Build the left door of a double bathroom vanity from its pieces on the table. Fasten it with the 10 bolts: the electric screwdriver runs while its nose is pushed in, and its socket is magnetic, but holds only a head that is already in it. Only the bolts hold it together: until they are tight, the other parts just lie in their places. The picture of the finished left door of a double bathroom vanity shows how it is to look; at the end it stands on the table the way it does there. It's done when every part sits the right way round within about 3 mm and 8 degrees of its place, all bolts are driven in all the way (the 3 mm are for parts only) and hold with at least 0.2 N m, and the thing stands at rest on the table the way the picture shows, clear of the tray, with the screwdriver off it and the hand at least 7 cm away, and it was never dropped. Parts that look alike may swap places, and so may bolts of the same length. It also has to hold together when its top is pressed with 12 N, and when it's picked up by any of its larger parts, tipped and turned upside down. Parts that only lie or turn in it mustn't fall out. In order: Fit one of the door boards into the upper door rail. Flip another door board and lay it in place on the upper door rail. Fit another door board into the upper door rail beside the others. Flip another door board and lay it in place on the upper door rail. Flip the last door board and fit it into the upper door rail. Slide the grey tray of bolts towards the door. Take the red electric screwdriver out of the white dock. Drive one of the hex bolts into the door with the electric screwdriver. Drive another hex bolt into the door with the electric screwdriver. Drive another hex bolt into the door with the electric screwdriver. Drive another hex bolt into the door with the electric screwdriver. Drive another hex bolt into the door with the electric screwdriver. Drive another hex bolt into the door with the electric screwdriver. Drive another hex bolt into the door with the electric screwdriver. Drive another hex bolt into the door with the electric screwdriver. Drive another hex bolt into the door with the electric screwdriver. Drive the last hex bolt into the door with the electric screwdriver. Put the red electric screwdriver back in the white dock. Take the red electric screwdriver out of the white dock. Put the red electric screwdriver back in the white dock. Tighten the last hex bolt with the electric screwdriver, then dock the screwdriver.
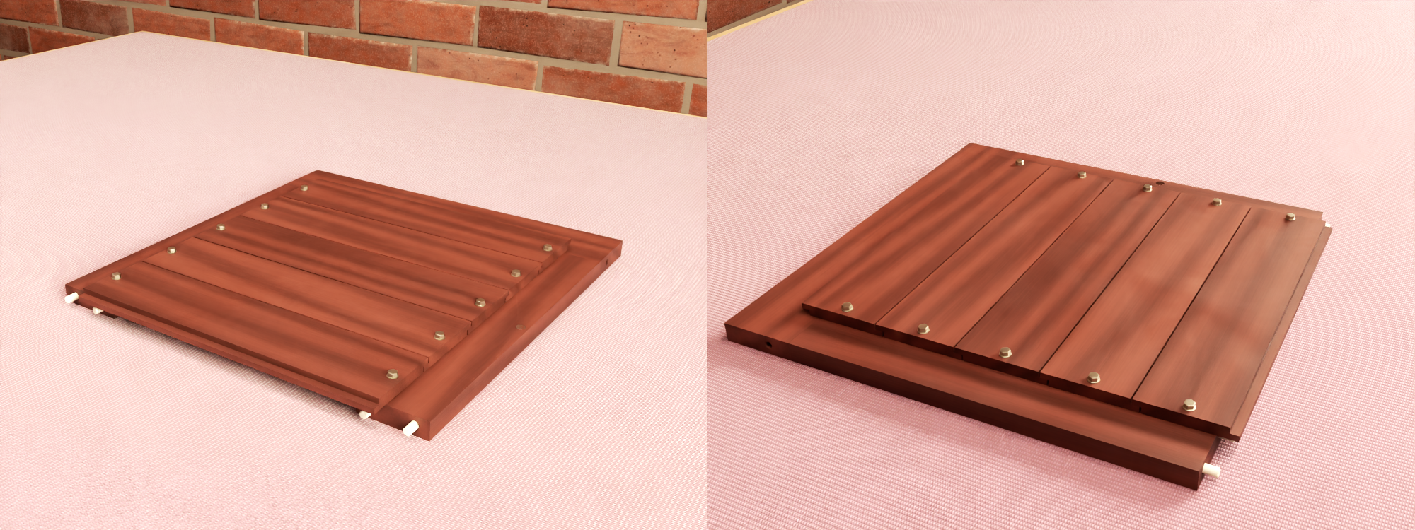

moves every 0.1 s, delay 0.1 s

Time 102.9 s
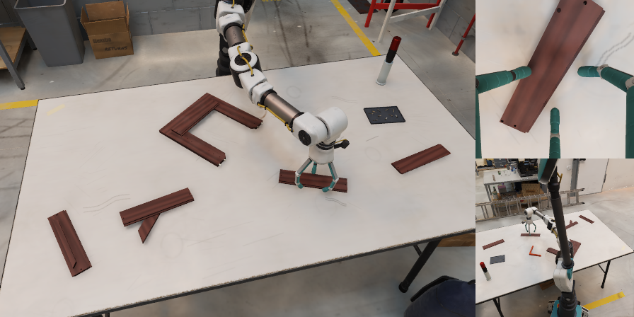C549 R565749443501600503482503402078t500454700i539522700m461523700e507678510

R499503504
R499503504498500500500
R499503504
R499503504
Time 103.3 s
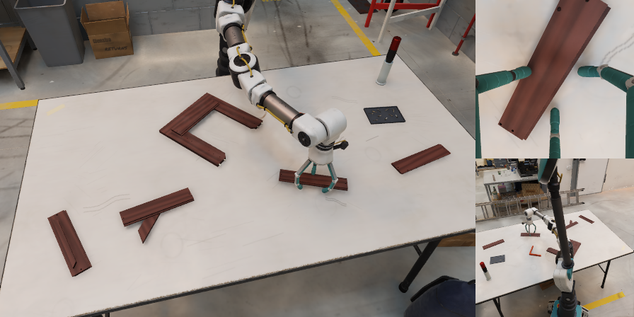C549 R565751443501600502482502402078t500454699i539522700m461523700e505678509

hold
Rt500501500
Rt500502500
hold
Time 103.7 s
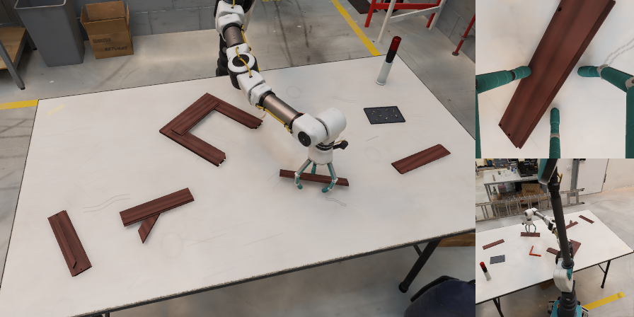C549 R565751444501600502482502402078t500454699i539522700m461523700e505679509

hold
hold
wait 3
Rt500502501
hold
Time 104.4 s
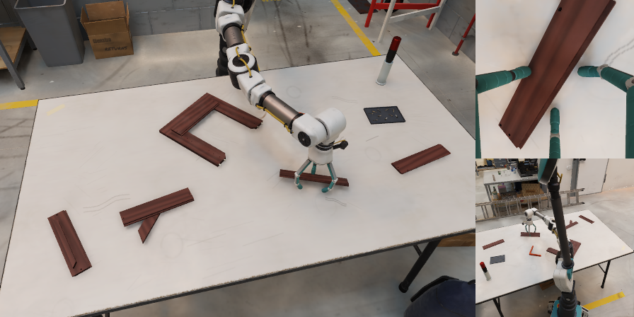C549 R565751444501600502482503402078t500454699i539522700m461523700e505679509

hold
Rt500503500
hold
hold
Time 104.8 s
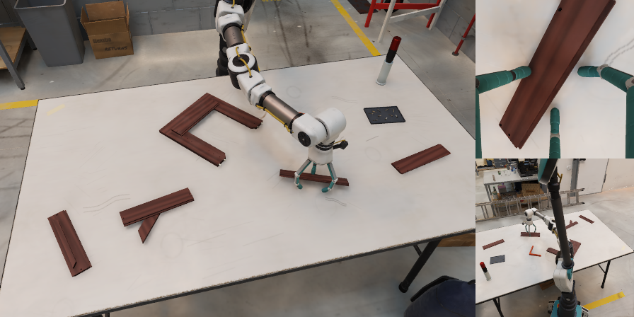C549 R565751444501600502482503402078t500454700i539522700m461523700e505679509

hold
hold
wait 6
Rt500503500
Rt500503499
